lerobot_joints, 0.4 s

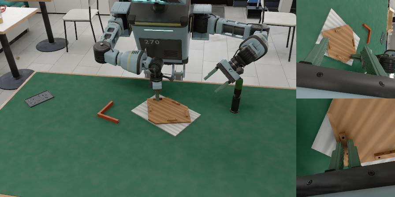R joints 112 9 -95 95 80 -84 -15, 451 32 790, 1 1 -100, 98 21 1, 10. L joints 122 71 -87 93 -49 58 5, 575 317 984, 33 -72 -61, -26 -69 67, 69. Torso joints 356. Base. Camera 1770 258 1752, -79 -17 -59, -18 98 -4
{"right_j1.pos": 111.6, "right_j2.pos": 8.7, "right_j3.pos": -94.8, "right_j4.pos": 94.6, "right_j5.pos": 80.0, "right_j6.pos": -83.9, "right_j7.pos": -15.3, "right_grip.pos": 9, "left_j1.pos": 122.0, "left_j2.pos": 70.6, "left_j3.pos": -87.5, "left_j4.pos": 92.8, "left_j5.pos": -49.2, "left_j6.pos": 57.9, "left_j7.pos": 4.7, "left_grip.pos": 63, "t1.pos": 356.0, "forward.pos": 0.0, "left.pos": 0.0, "turn_left.pos": 0.0}

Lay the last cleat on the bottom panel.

{"right_j1.pos": 111.6, "right_j2.pos": 8.7, "right_j3.pos": -94.8, "right_j4.pos": 94.6, "right_j5.pos": 80.0, "right_j6.pos": -83.9, "right_j7.pos": -15.3, "right_grip.pos": 21, "left_j1.pos": 122.0, "left_j2.pos": 70.6, "left_j3.pos": -87.4, "left_j4.pos": 92.8, "left_j5.pos": -49.2, "left_j6.pos": 58.0, "left_j7.pos": 4.7, "left_grip.pos": 63, "t1.pos": 356.0, "forward.pos": 0.1, "left.pos": 0.2, "turn_left.pos": 0.0}
